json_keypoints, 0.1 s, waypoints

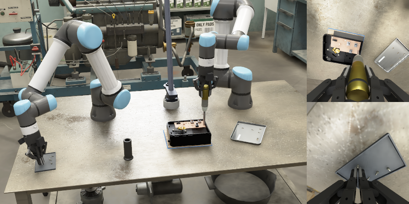R 525 -723 30, 12 16 -98, -81 58 -1, 2. L 391 104 252, 1 -1 -100, -16 99 -1, 36. Camera 2127 -376 1045, -90 11 -43, 14 99 -3
{"right": {"points": [510.5, -742.6, 147.3, 534.3, -729.6, 29.9, 516.4, -716.9, 29.8]}, "left": {"points": [390.2, 104.9, 372.4, 386.5, 131.7, 252.1, 395.5, 76.1, 252.7]}}

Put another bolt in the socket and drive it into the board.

{"right": {"points": [510.6, -742.7, 145.9, 533.6, -729.0, 28.5, 517.3, -717.4, 28.3]}, "left": {"points": [389.9, 104.5, 370.5, 387.0, 127.4, 250.4, 394.2, 80.7, 250.6]}}
